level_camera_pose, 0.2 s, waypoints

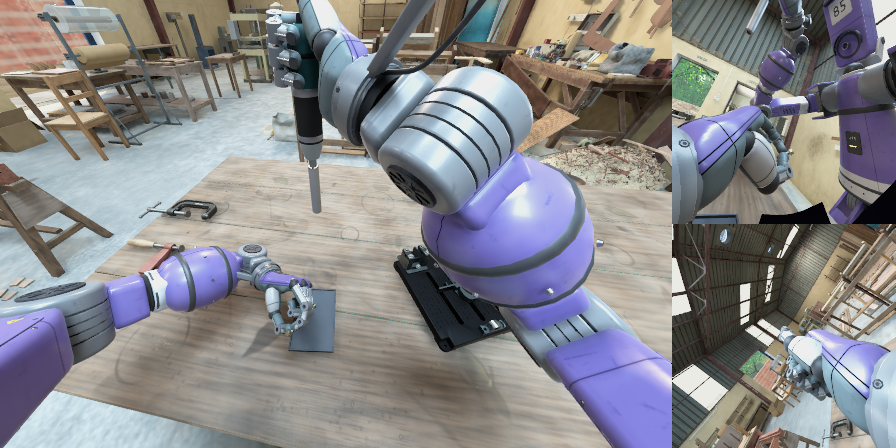R -94 6 279, -97 -14 17, 19 -15 97, 0, tips 54 100 78, 22 35 61, 5 32 58, -12 29 54. L -70 393 155, 28 24 -93, -78 62 -8, 0, tips 18 -40 106, 19 -54 107, 6 -45 63, -10 -43 56. Base. Head 10 42. Camera 518, 0 67 74, 100 0 0
R477501320403486517519485597000t500500500i500500500m500500500r500500500 L483598289528524407422562492000t500500500i500500500m500500500r500500500 B500500500 E500500

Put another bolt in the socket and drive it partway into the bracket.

R477501320402486517519485597000i500502499m500504497r500503497 L483596289539513409423558476000t500497499i500503498
